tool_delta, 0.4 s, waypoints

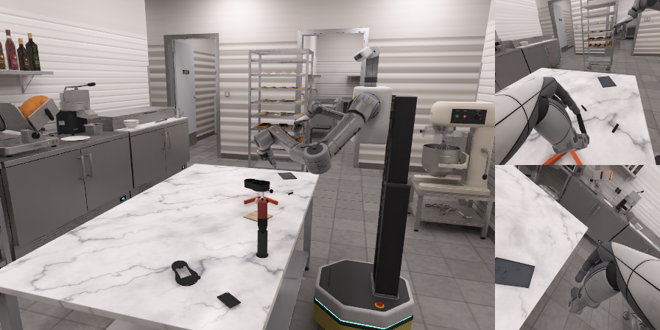R 374 395 2452, 0 100 0, -98 0 22, 3, tips 17 36 122, 18 65 124, 7 47 80, -11 43 71. L 136 442 1797, 43 86 28, 37 11 -92, 25, tips 14 -21 134, 16 -76 135, 7 -48 72, -11 -45 64. Base. Camera 1424, 0 24 97, 100 0 0

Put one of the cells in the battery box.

R500500500500500500501t500500500i500500500m500500500r500500499 L412605435515507458485t500493499i500505499m500500500r500500500 B500500500
